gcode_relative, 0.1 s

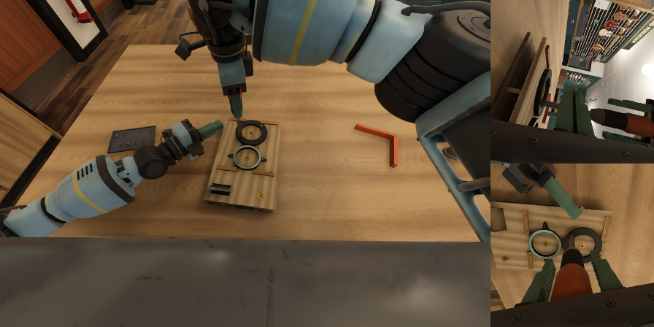R 551 28 181, 4 -7 -100, 98 18 2, 52. L 560 86 93, 62 -78 0, 0 0 100, 2. Base. Camera 200 1 475, 51 1 -86, 1 -100 0

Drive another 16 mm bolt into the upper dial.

T2 G91 G1 X0.0 Y0.0 Z0.0 A0.0 B0.0 C0.0 S0.0
